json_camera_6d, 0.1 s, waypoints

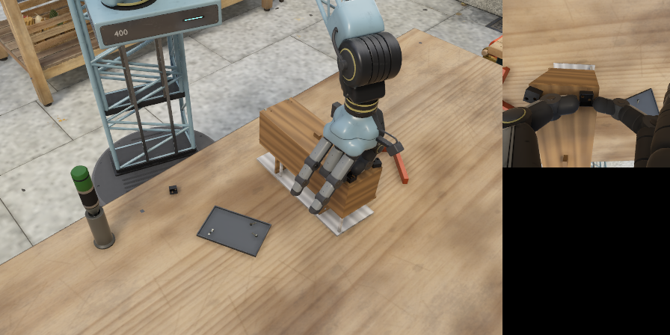R 203 18 988, 2 72 69, -81 42 -41, 18, tips 0 -22 158, 30 119 162, 0 20 160, -30 115 164. Base. Camera 1638, 0 -71 -71
{"arm": {"position": [0.203, 0.018, 0.988], "rotation": [0.584, 0.554, -0.594, -0.812, 0.415, -0.411], "gripper": 0.018, "thumb": [0.000, -0.022, 0.158], "index": [0.030, 0.119, 0.162], "middle": [0.000, 0.020, 0.160], "ring": [-0.030, 0.115, 0.164]}, "base": [0.000, 0.000, 0.000]}

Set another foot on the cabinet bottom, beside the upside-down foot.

{"arm": {"position": [0.204, 0.018, 0.987], "rotation": [0.590, 0.549, -0.591, -0.807, 0.419, -0.417], "gripper": 0.023, "thumb": [0.000, -0.026, 0.158], "index": [0.030, 0.119, 0.162], "middle": [0.000, 0.023, 0.160], "ring": [-0.030, 0.116, 0.164]}, "base": [0.000, 0.000, 0.000]}
